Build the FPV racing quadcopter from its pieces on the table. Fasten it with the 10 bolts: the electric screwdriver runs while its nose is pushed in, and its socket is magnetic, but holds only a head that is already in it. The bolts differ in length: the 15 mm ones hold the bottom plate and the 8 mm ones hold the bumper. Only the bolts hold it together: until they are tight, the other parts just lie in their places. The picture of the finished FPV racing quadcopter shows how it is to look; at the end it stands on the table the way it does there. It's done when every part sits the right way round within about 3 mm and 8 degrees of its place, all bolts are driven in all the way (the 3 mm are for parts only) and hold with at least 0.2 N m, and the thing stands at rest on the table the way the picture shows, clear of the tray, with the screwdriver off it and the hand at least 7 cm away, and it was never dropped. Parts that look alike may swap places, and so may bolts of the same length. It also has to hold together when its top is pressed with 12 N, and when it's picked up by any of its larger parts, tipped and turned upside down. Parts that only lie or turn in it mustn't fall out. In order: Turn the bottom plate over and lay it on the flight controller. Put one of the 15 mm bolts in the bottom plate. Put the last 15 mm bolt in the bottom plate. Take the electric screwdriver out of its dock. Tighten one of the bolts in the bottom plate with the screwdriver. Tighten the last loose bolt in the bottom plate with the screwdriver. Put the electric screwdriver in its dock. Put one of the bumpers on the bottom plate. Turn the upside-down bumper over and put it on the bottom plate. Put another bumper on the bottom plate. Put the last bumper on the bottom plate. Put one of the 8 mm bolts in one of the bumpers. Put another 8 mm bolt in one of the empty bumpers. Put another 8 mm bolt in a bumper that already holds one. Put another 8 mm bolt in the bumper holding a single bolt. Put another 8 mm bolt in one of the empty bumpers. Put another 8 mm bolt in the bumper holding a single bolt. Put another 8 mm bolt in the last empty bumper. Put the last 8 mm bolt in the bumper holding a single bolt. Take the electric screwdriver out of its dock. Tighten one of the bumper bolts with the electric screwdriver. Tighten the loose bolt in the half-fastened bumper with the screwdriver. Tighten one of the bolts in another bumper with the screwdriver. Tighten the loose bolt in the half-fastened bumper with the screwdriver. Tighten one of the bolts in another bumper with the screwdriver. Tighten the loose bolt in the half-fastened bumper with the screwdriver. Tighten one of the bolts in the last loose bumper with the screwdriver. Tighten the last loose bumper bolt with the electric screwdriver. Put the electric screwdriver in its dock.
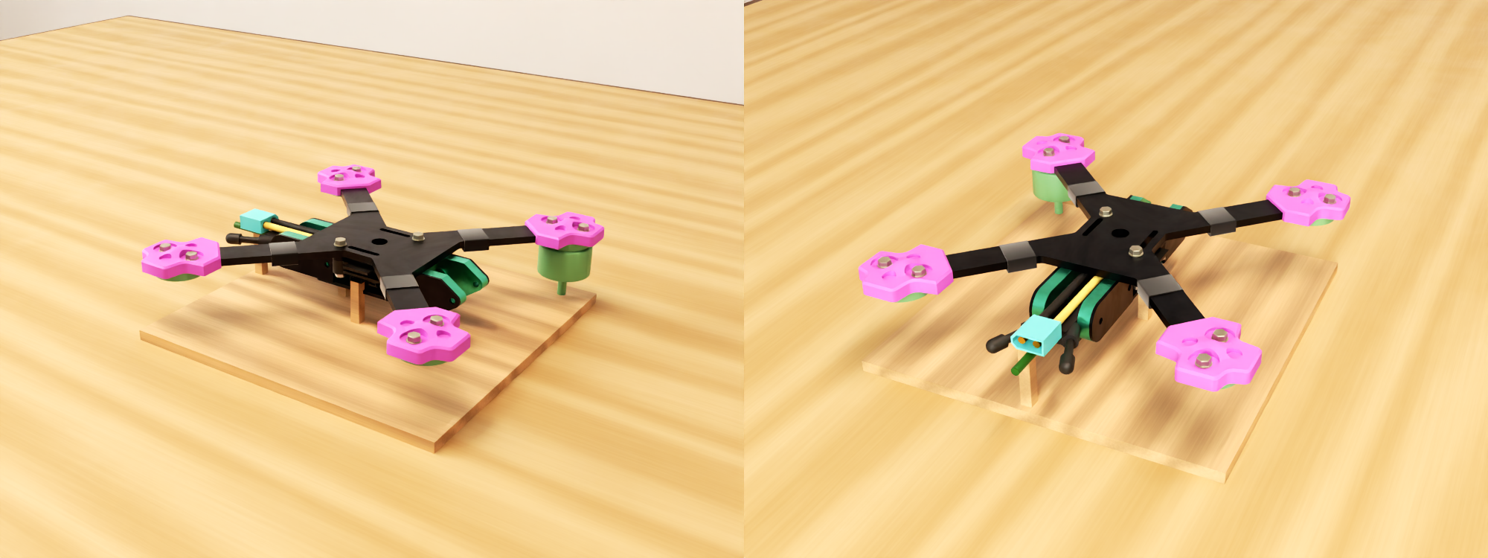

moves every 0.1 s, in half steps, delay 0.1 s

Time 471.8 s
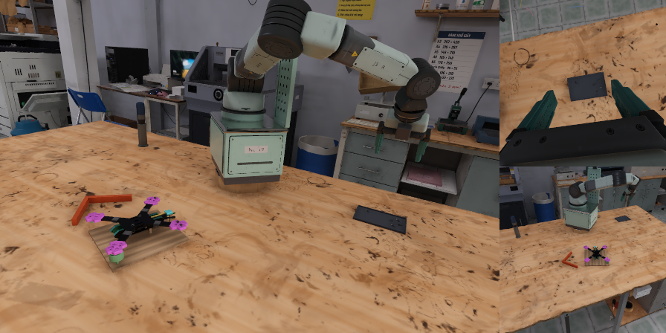C522 R608561445521591537588499452094e516487422

Re526434540
Re529438543
Re531446543
Re531450545
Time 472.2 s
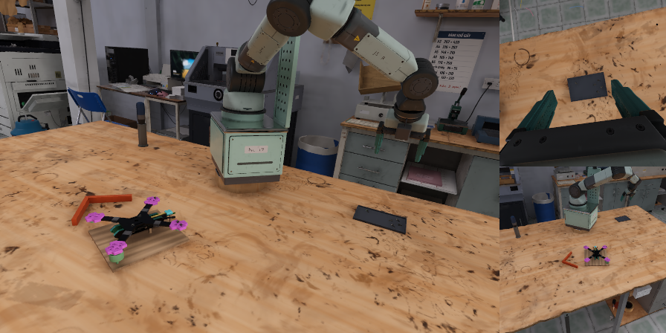C522 R608561445521591537588499452094e521475429

Re533456544
Re534460546
Re533468542
R503498505502500500500
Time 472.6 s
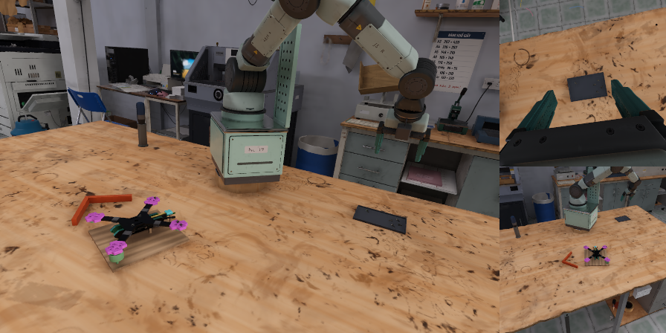C522 R608561445521591537588499452094e529463441

R507498515506502499500
R517498531513504495500
R526496548518508490500
R536494558524510487500
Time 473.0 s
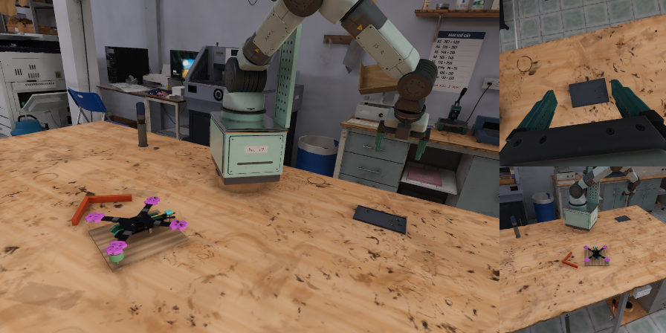C522 R611561451525587543586500449094e530464440

R541492563528514486500
R543492563528518486500
R544492556528522488500
R544492548526524489500
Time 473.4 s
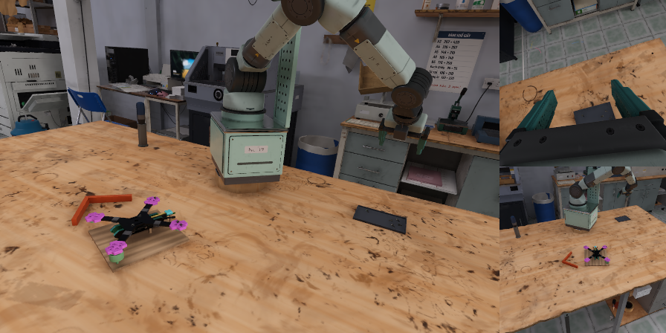C522 R619559462537576554581503441094e529468437

R543494542525526491500
R541498533523530493500
R537502523522532496500
R533506512518532496500
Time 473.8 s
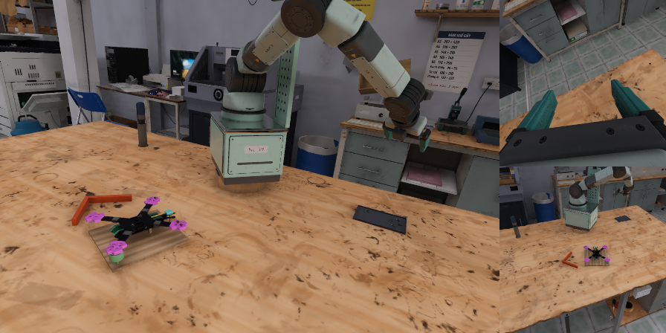C522 R628559470553563557566511426094e529476432

R530508506514532499500
R528514498511534502500
R523520493509534504500
R516526487507534505500
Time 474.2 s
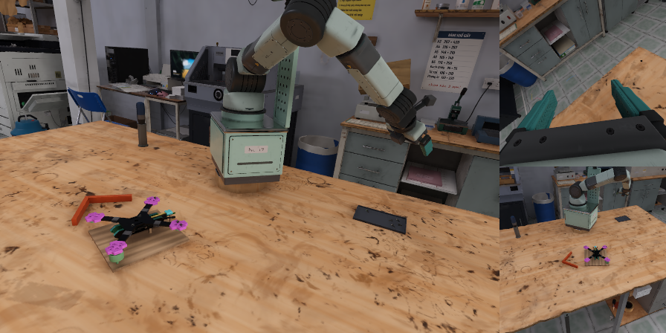C522 R634561470565559548547519414094e529481429

R511528482505536507500
R505532476502536510500
R501536473500534512500
R494542471499534515500
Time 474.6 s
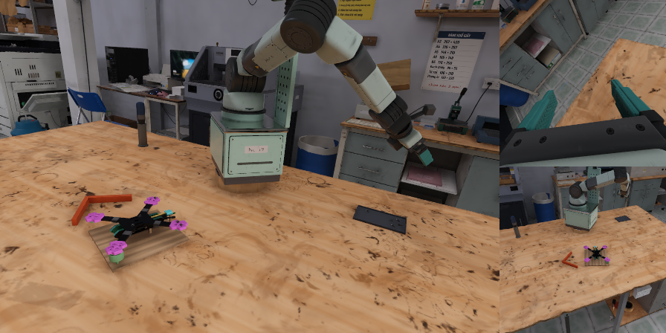C522 R636567467571562534526523406094e529483428

R488546470499534516500
R481546467497532517500
R477544466495530517500
R469544466494530520500
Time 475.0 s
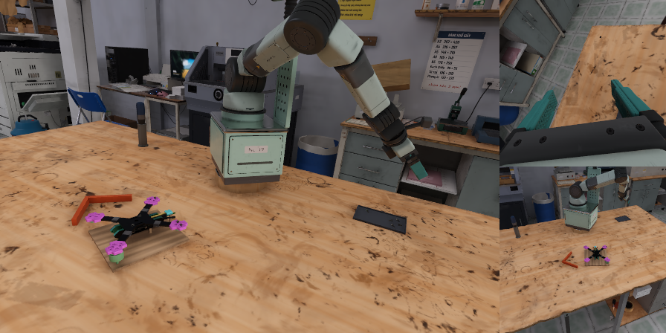C522 R632578459569571515497523403094e532483429

R463544467492530522500
R456544466491528524500
R453542469491526524500
R445542468491528524500
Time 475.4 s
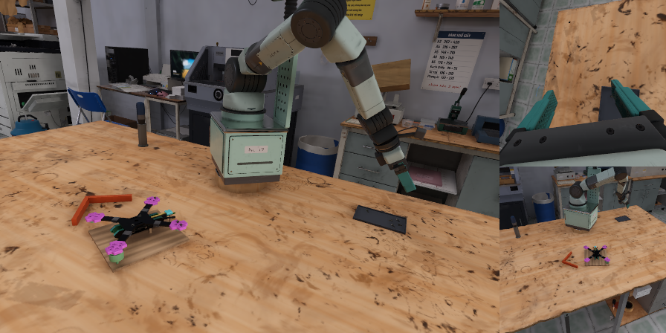C522 R625585453559581499477516404094e536480433

R441540469491526524500
R442536473491522524500e515492513
R449530480492518522500e507504503
R460520486495514515500
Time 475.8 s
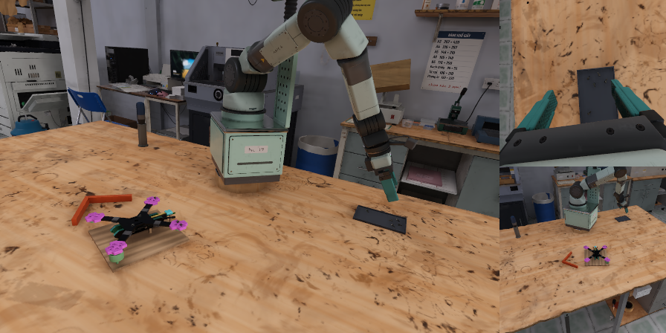C522 R612594446542589484458503409094e540477437

R476512491496508511500e499506496
R487504495
R496502499498502502500
hold
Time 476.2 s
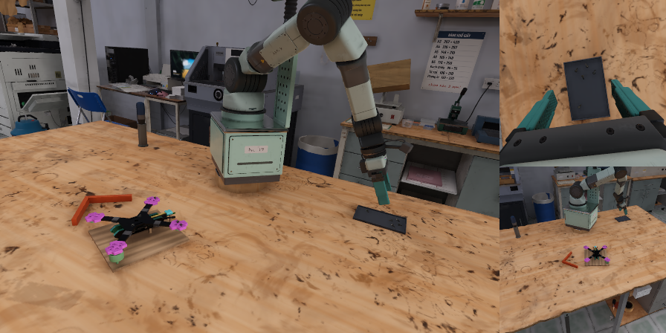C522 R608595445537591480454500411094e539478436

hold
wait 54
R502500498499498496500
R505502497498496492500
R509506492498492488500
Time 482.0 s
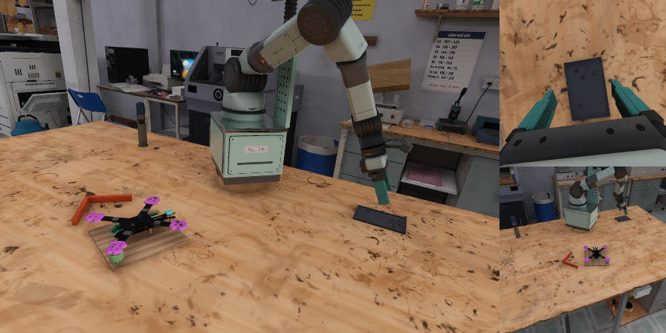C522 R608595445538590480454500411094e539478436

R512508489496486482460
R515510485495482475460
R517510484492480471460
R519512484492480469460
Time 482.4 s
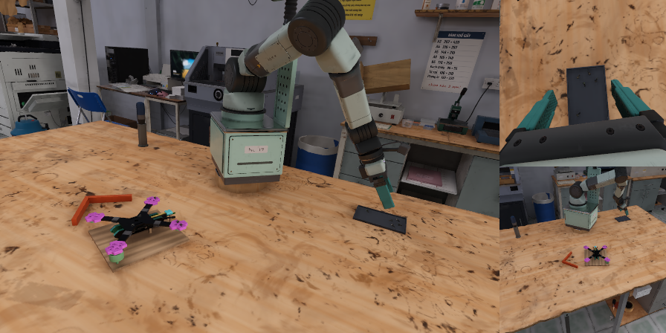C522 R611597442553583482464503407082e530490425

R520514486493480467460
R522516485493480467469
R520516486491480467500
R520518486492480469500
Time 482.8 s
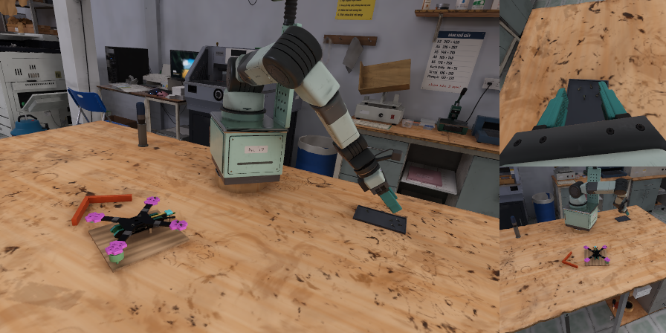C522 R616600440572568487479504402054e517510416

R517520484492480469500
R515522485494482471500
R514520487495484475500
R510516490494488481500
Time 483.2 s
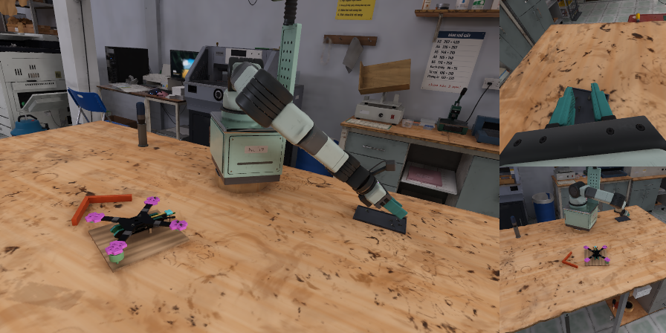C522 R619604437586551495493502400030e504532415

R505510495495492487500
hold
R500502500
hold
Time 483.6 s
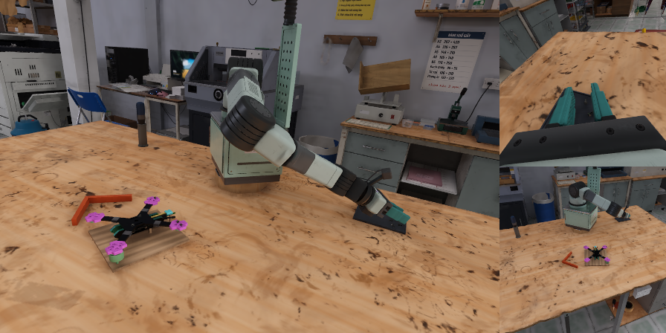C522 R620606436590544498498500400030e500539416

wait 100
R500500500500500500480
R500502500
R500506500
R500510500
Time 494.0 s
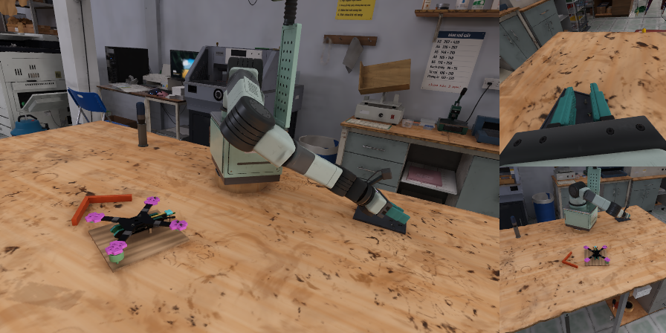C522 R620606436590544498498500400013e500540416

R500510500500502500500
R500510500
R500508500
R500508500
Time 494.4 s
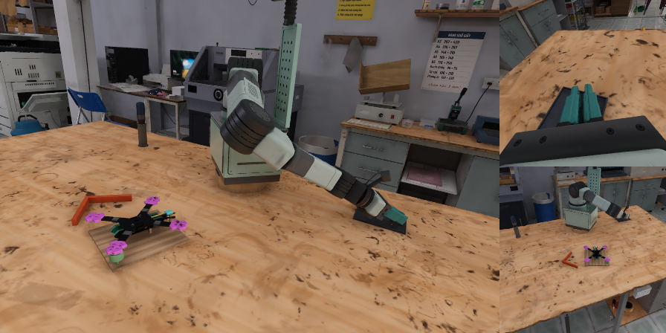C522 R620608436590544497497500400010e500541416

R500508500e504502501
R500508500
R500508498
R500508498
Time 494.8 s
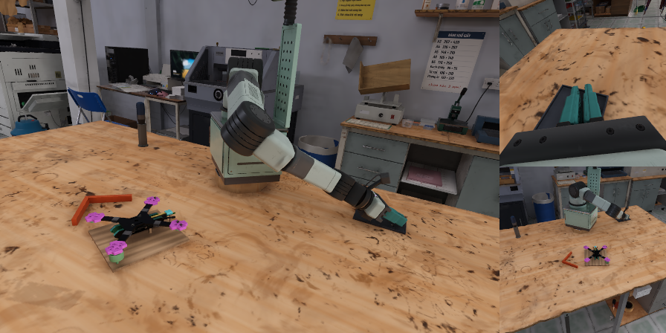C522 R620610436590544497497500400010e500543417

R500506500
R500504502
R500504500
R500506500
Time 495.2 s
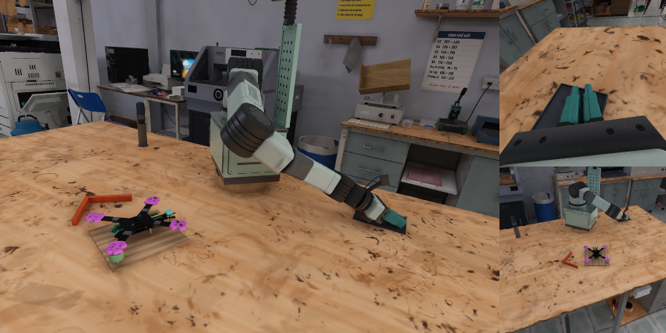C522 R620611436590544497497500400010e500543417

R500500500
hold
hold
hold
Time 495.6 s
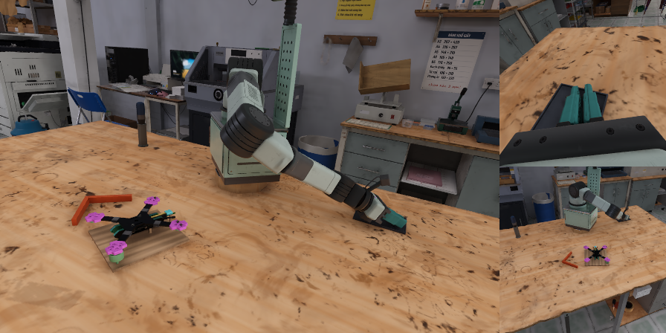C522 R620611436590544497497500400010e500543417

hold
hold
hold
R500500500500500500490
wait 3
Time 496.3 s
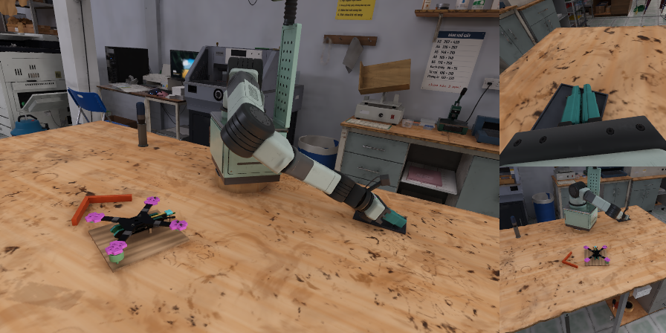C522 R620611436590544497497500400006e500543417

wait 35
R500496500
R498492498500502500500
R491486496
R480482490502504502500
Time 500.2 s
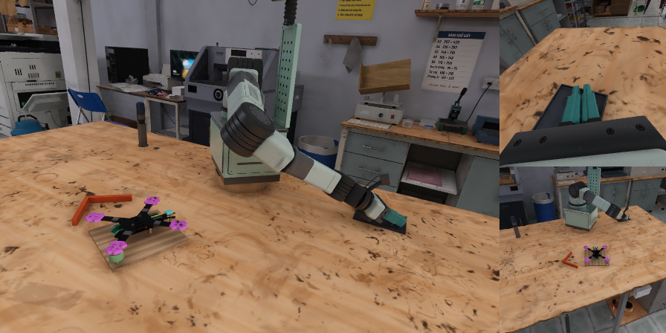C522 R620610435590544496496500400006e499542416

R461478479505510505500
R439476469507514507500
R416478460510518508500
R405482456512522510500
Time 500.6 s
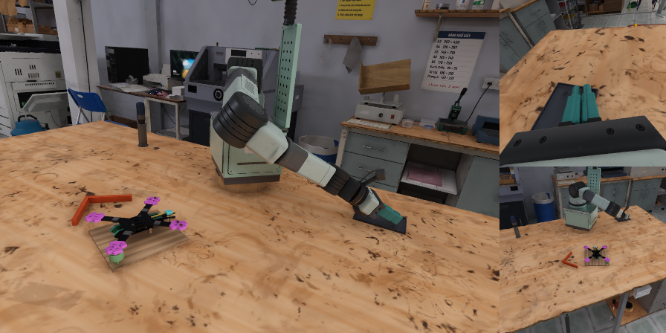C522 R613606432588547492490503401006e494536415

R402484457513522512500e429438502
R398486457513522512500
R398488461513522512500
R397492466513524512500
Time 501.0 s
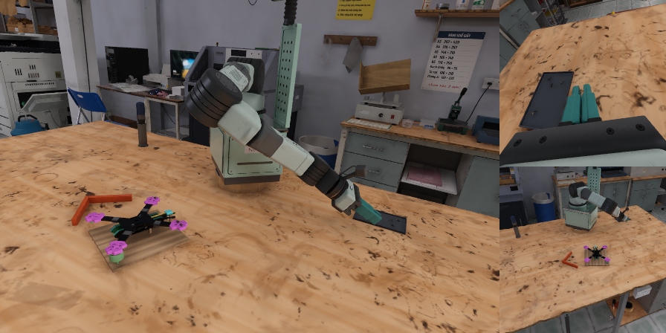C522 R590602421581555482472510404006e474522416

R396490468511524512500e433440522
R392486469511524512500
R391488473512522510500
R389490477512522510500e434438538
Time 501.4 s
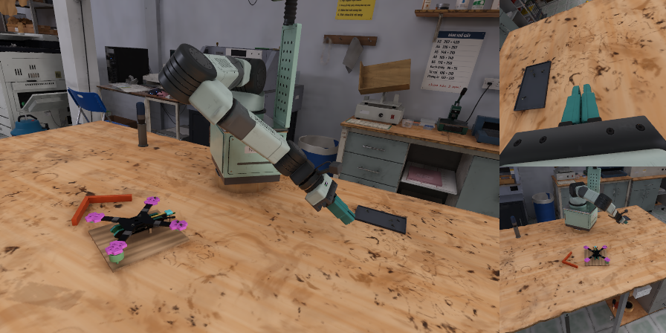C522 R570600415574563475457514411006e463513420

R388490482513522512500
R391490487513524512500
R392490491513524512500
R393492493513522512500
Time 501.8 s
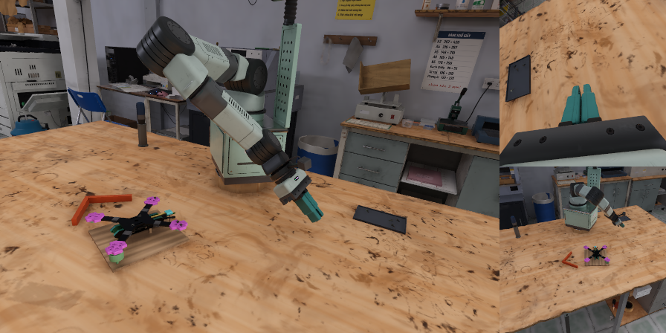C522 R547598412564570469442518421006e450500428

R389494496513522512500
R389496498510522510500
R390494500511524512500
R390494502513524512500
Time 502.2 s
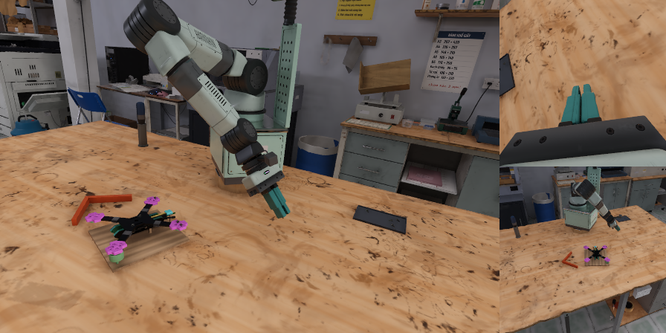C522 R524596411553577466429519433006e439489439

R387494504513524512500
R385494509513524512500e488442553
R386494513513524512500
R391496516513524512500
